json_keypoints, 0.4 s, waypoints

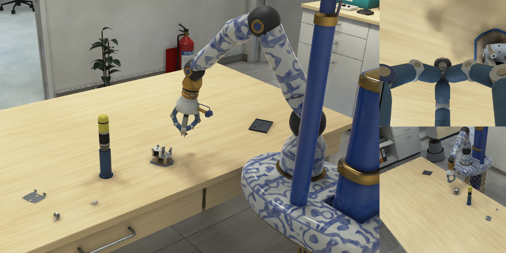R 485 161 96, 17 4 -99, 18 98 7, 8, tips 0 -12 133, 10 6 133, -11 6 133. Base. Camera -785 1140 884, 71 -56 -43, -61 -79 3
{"arm": {"points": [465.6, 156.1, 214.0, 482.9, 147.5, 94.8, 488.1, 174.8, 96.8], "thumb": [0.0, -11.6, 132.9], "index": [10.0, 5.9, 133.3], "middle": [-11.0, 6.0, 132.8]}, "base": [0.0, 0.0, 0.000]}

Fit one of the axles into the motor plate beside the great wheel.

{"arm": {"points": [455.2, 233.2, 213.2, 474.1, 231.2, 94.3, 474.9, 251.2, 95.8], "thumb": [0.0, -9.4, 131.5], "index": [6.1, 3.0, 130.0], "middle": [-7.0, 4.3, 130.3]}}
